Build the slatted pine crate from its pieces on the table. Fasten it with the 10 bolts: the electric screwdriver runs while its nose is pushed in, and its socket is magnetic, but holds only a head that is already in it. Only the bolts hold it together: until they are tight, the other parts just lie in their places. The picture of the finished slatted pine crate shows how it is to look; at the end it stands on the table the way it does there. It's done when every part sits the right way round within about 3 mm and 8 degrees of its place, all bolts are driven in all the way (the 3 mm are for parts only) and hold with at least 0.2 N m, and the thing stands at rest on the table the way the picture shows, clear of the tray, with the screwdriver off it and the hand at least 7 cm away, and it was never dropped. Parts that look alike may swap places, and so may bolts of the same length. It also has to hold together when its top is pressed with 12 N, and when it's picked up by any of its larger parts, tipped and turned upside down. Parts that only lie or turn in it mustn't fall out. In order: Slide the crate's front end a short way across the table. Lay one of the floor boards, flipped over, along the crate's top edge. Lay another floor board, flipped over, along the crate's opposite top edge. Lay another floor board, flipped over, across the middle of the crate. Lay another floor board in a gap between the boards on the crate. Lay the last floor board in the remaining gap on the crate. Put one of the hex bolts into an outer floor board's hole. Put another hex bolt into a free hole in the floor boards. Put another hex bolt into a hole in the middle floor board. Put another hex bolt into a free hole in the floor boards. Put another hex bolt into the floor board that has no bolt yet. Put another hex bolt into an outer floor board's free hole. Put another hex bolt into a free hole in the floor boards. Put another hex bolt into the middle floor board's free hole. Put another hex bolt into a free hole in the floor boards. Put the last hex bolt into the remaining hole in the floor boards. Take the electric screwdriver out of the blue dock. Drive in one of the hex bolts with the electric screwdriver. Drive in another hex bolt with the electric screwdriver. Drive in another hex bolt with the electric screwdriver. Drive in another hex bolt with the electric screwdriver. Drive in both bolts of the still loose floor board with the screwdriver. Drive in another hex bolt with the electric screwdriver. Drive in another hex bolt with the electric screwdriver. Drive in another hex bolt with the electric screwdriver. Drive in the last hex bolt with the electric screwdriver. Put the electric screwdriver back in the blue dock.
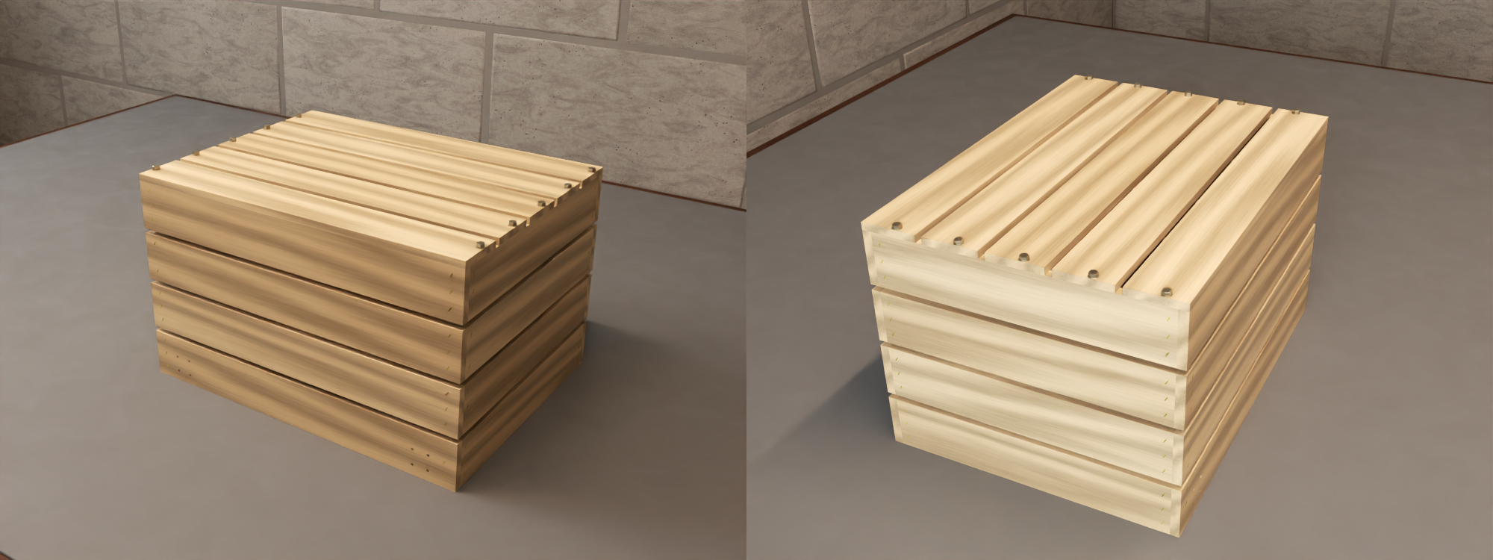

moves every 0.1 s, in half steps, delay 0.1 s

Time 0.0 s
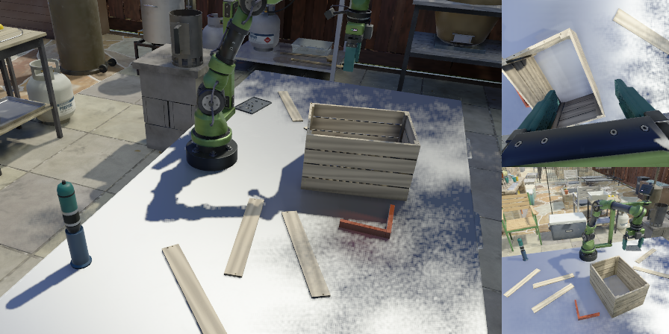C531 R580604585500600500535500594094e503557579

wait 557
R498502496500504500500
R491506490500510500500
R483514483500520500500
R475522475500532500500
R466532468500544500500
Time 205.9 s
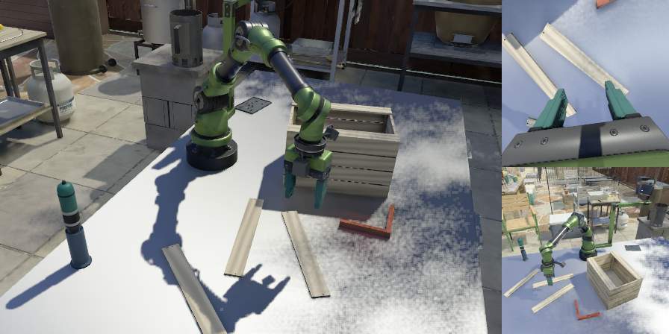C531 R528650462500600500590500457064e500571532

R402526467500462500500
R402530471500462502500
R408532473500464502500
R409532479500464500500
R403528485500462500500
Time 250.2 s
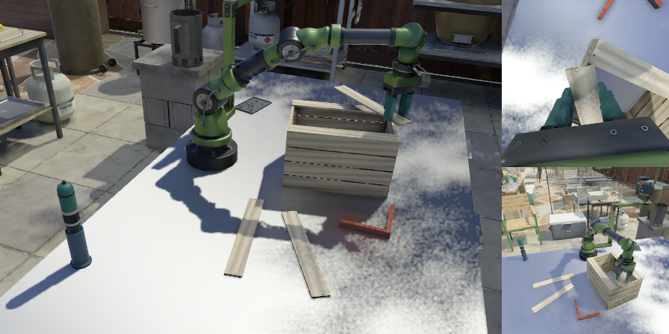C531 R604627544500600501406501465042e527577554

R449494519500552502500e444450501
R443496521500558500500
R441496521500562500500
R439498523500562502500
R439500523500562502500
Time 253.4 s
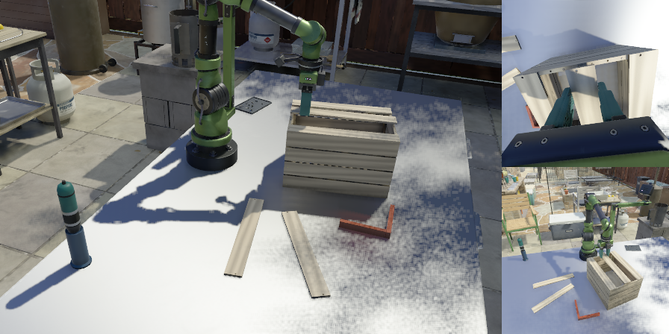C531 R545633562500600500516500599042e473552579

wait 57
R500506500
R500510502
R498512502
R500512502
R500508502500500498500
hold
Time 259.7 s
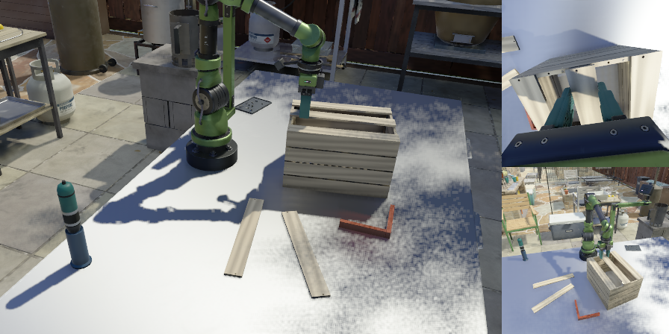C531 R545636562500600500516500599042e473552579

R500500500
hold
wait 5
R500502498
R500504498
R500506498
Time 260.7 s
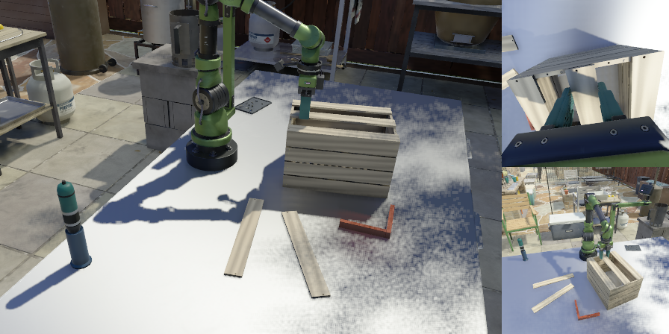C531 R545637562501600500516500599042e474552579

R500504500
R500504500
hold
hold
hold
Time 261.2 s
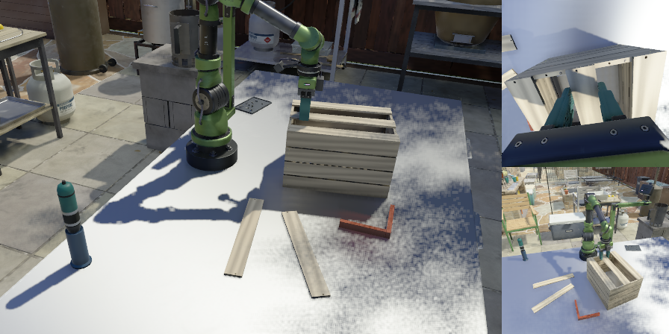C531 R545637562501600500516500599042e474552579

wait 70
R500502500500500502514
hold
hold
hold
hold
R500500500
R500498500
R500494500
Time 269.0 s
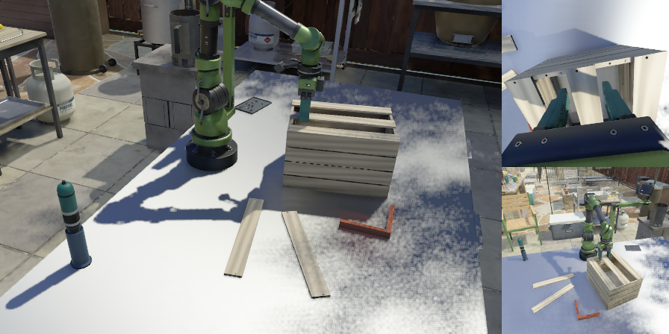C531 R545637562500600500516500599056e474552579

R500490500
R500486500
R500482500
R500474502
R502474500500502500500
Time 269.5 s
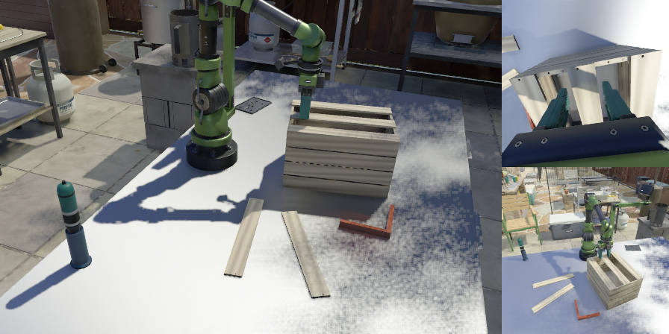C531 R545634562500600500516500599056e473552579

R502482494500504500500
R505486480500510500508
R508486462500520500500
R509488441500532500500
R510490421500544500500
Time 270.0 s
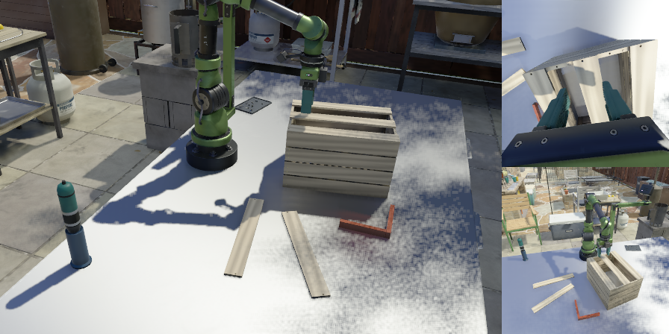C531 R546628554500600500531500595064e475552578

R507494407500550500500
R498498400500552500500
R492500398498552500500
R490500398498550500500
R489508402500548500500
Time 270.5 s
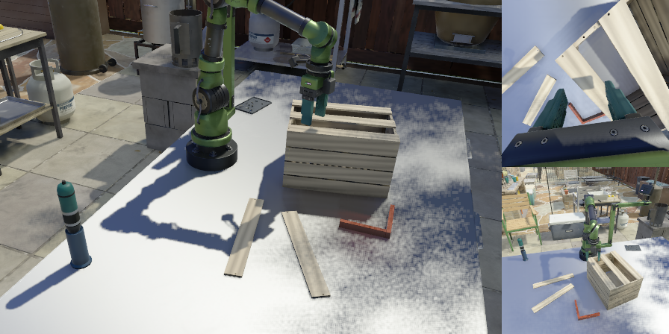C531 R547628530500600500568500573064e483553569

R485524409500544500500
R481542419498538498500
R482558431498532498500
R481572443500528500500
R479584449500526500500
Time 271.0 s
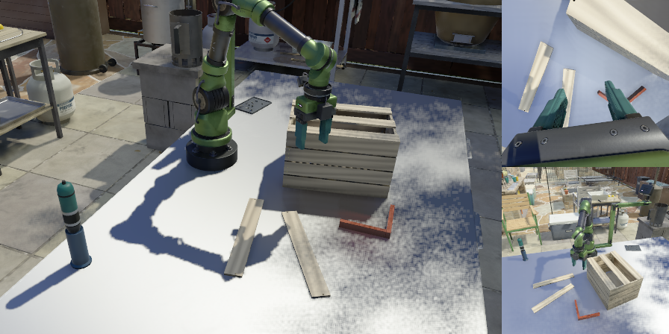C531 R543638508500600500590500543064e490556558

R475588451498524500500e517518453
R473588453498524500500
R472586458500522500500
R474582463500520500500
R478572471498516498500
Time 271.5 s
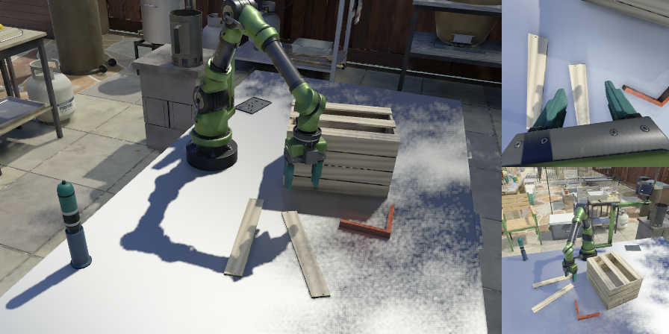C531 R536662495499600500597501522064e496562545

R485558479498512498500
R491542484
R498528492500502500500
R500514496
R500506500
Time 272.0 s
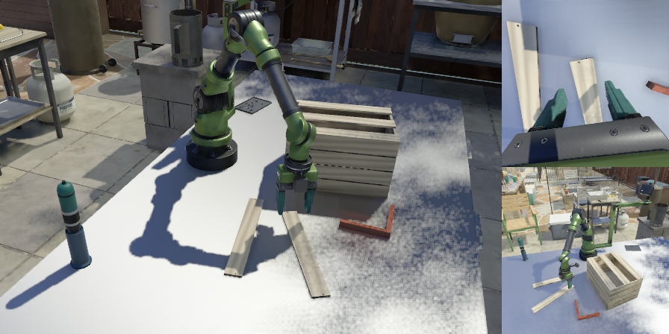C531 R533674491500600500599500515064e499566539

hold
hold
hold
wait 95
R500504500
R502508500
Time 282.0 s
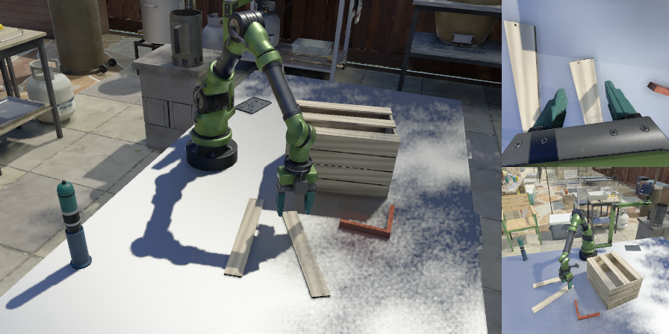C531 R533675491500600499599500515064e499566539

R502516502500500500492
R502524504
R502530504
R502528502
R500520500
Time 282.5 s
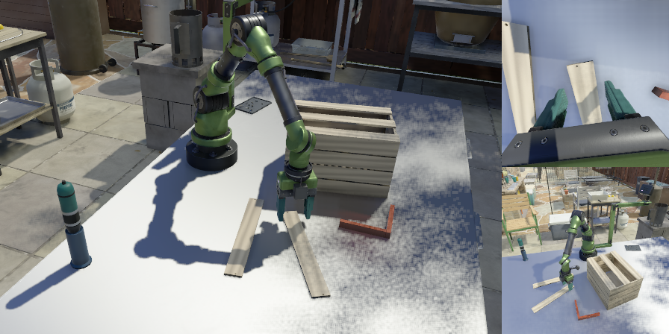C531 R534680491500600500599500515056e501569536

R498512500
R500506500
hold
hold
R500500500498500500460
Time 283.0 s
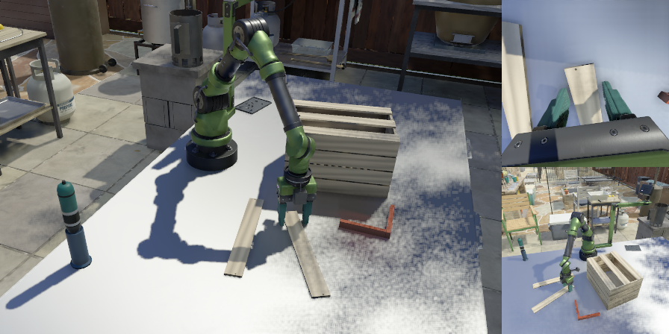C531 R534683491500600499599500515056e502569536

R500500500498500500460
R500500500500500500460
hold
R500500500500500500460
R500500500500500500490
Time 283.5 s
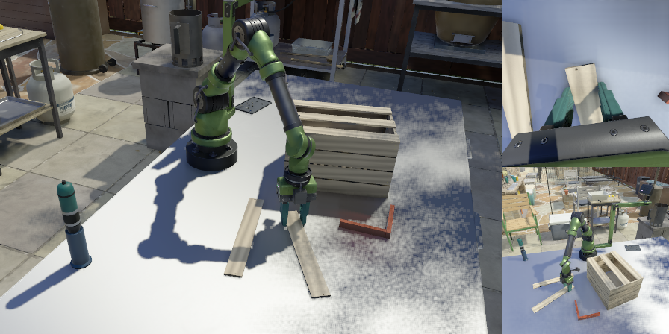C531 R534683491500600499599500515042e502569536

R500500500500500500490
R500500500500500500490
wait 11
R500498500
R498496500
R498494500
R500492500
R502488500
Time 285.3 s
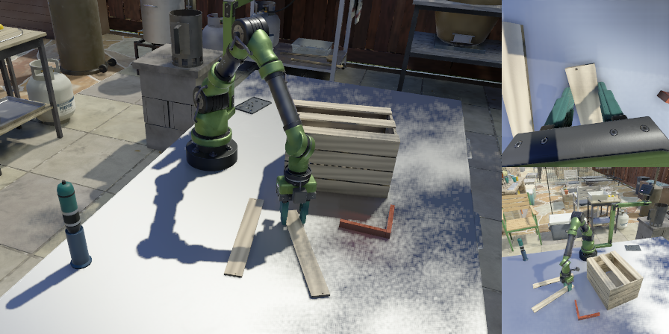C531 R533682491500600499599500515042e502569536

R502482500
R500476500
R500468500
R502464500
R502470502
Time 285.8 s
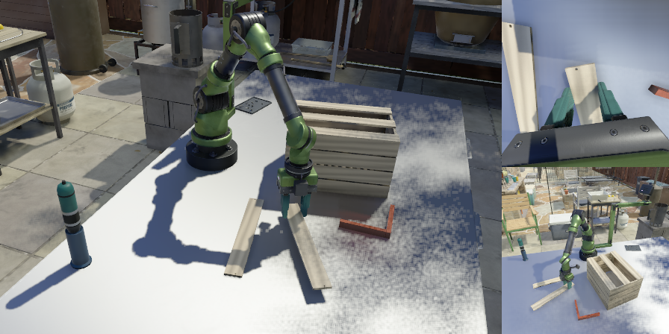C531 R534674492500600499599500515042e500566540

R502470506500498500500
R505458512498492498500
R509440518498488496500
R513426523496484494500
R520418529496480494500
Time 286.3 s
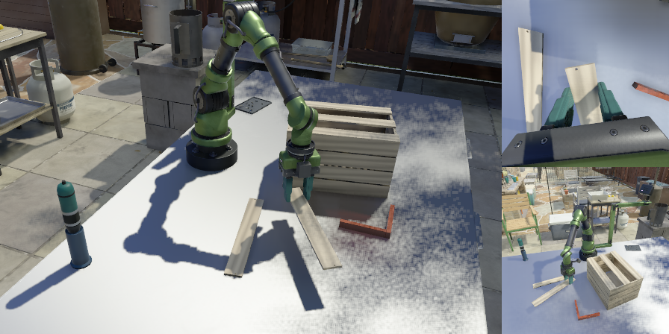C531 R536659496504600496597497525042e494560548

R522414533496478494500
R522414537496478492500
R520414541496478492500
R520416543496476492500
R521420547494472492500
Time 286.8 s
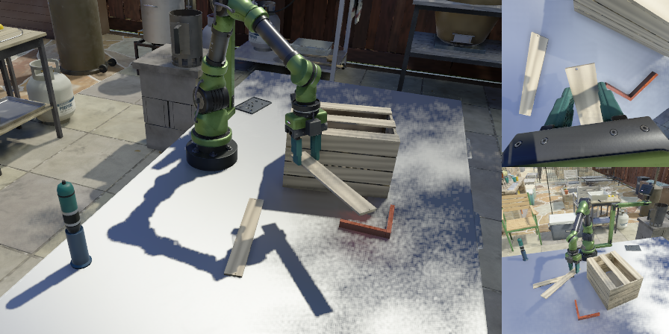C531 R542635507512599494588492546042e485554562

R519430553491468490500
R521448561491462486500
R524464573491454484500
R521474585489448483500
R515480593487446481500
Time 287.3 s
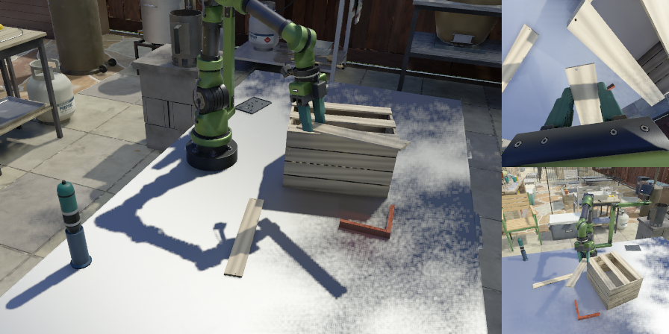C531 R547624524527596493565488575042e473552577

R509480596487446481500
R503480592487448481500
R498484578489452483500
R497488562491462484500e456514534
R498492542493474488500
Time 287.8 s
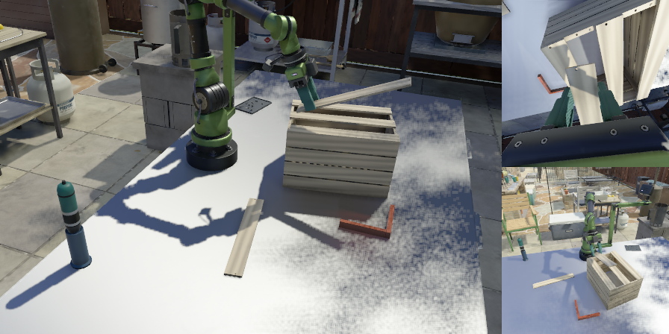C531 R547620547545589499522490597042e458555591

R497494524496484494500
R499498512498492498500
hold
hold
hold
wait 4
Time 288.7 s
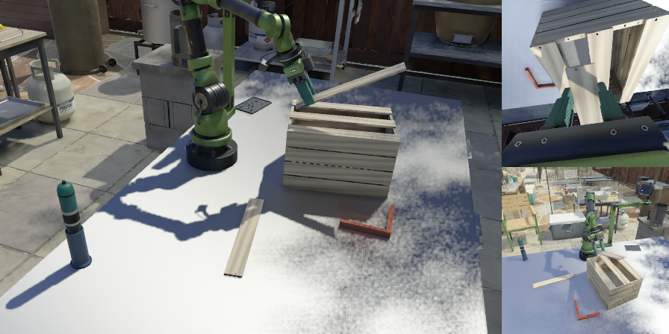C531 R547619550548588500515492599042e455555592

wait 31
R500502500500500502500
R496506498500500508500
R494512498501500520500
R494518500500498530500
R490522503500498536500
R488526501500500542500
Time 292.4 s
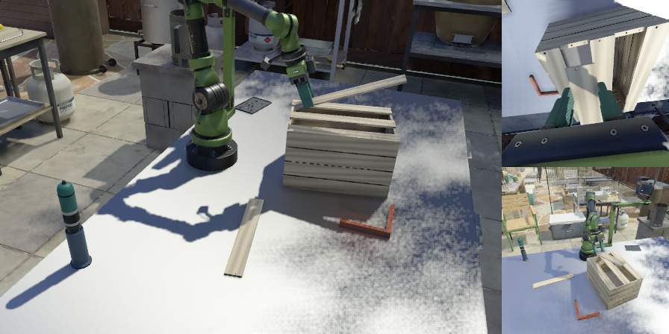C531 R545623550528596500515495599042e462553588

R490530499500500540500
R492532496500500532500
R494530498501500522500
R498528500501500512500
R500524502500500506500
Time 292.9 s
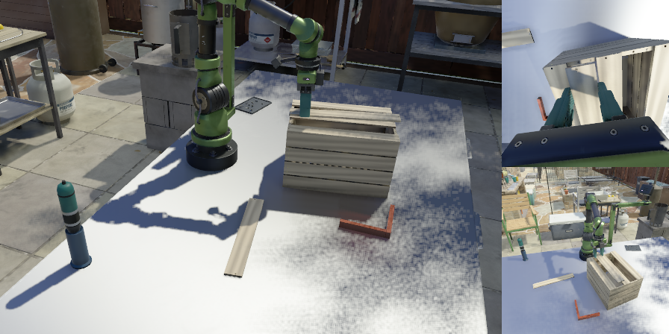C531 R543630550502600500516499599042e474552579

R498516502
R500508500
hold
R500500500
hold
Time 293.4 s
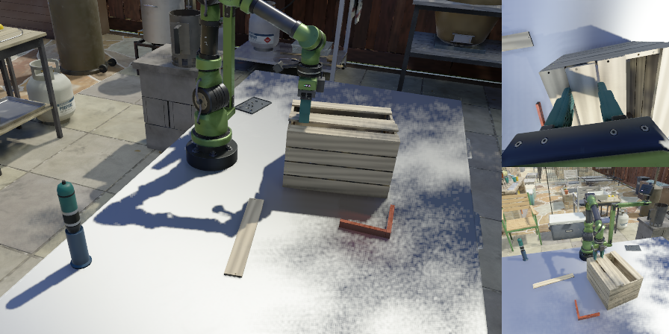C531 R543633550501600500516500599042e474552578

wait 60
R502504500
R502506502500498502500
R502508502500498504500
R502506502
hold
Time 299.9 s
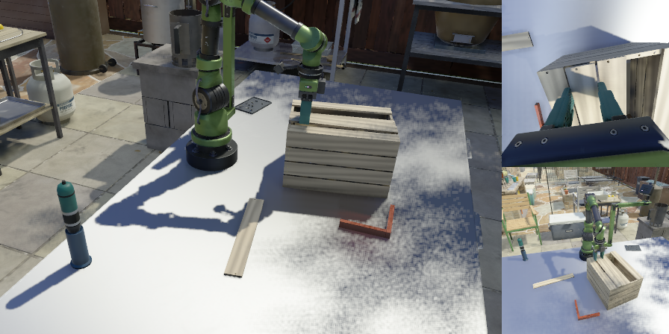C531 R543635550499600500516500599042e476552577

R500502500
hold
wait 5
R500500498
hold
R500500498
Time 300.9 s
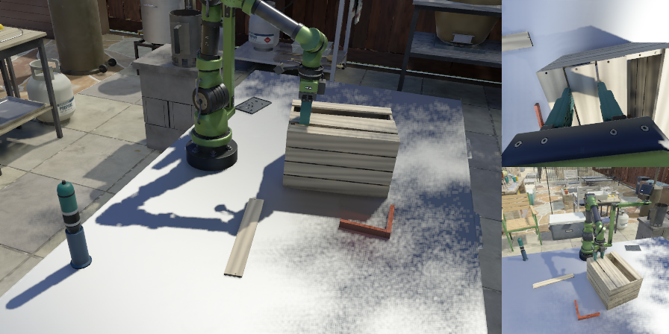C531 R543635550499600500516500599042e476552577

hold
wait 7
R500502500
R500504500
R500506498
R500506498
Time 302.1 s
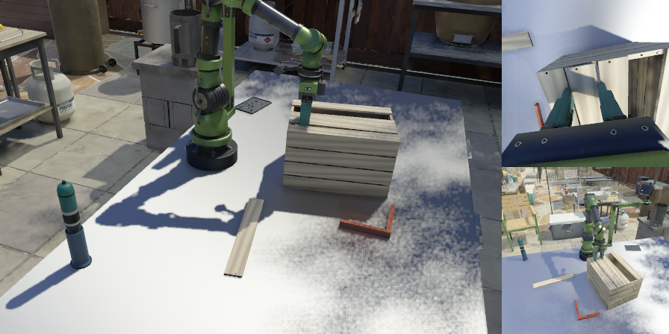C531 R543636550500600500515500599042e476552577

R500506500502500502500
hold
R500504500
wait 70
R500504500500500502514
hold
